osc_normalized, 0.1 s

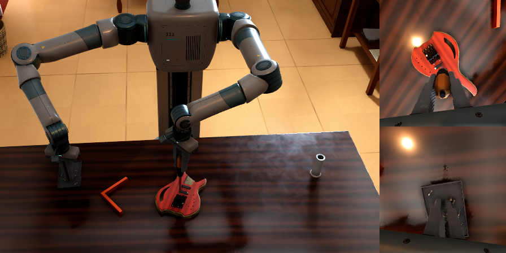R 492 -507 27, 0 3 -100, -25 -97 -3, 9. L 599 -41 180, 1 -1 -100, -74 -67 0, 27. Base. Camera 1805 -134 1547, -72 7 -69, 8 100 3

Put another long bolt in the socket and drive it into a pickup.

[0.000, 0.014, -0.002, 0.034, 0.002, -0.110, 0.85, 0.000, 0.000, 0.000, 0.000, 0.000, 0.000, 1.00, 0.000, 0.000, 0.000]
